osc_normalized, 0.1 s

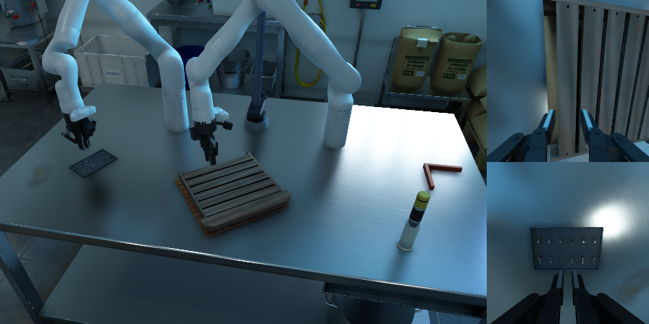R 362 -583 86, 0 0 -100, 88 -47 0, 11. L 351 -107 81, 16 12 -98, 78 60 20, 38. Camera 1415 218 914, -78 -15 -61, -19 98 0

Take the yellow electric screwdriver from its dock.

[0.000, 0.000, 0.000, 0.000, 0.000, 0.000, 0.73, 0.002, 0.025, 0.102, -0.023, -0.016, 0.057, 0.10]
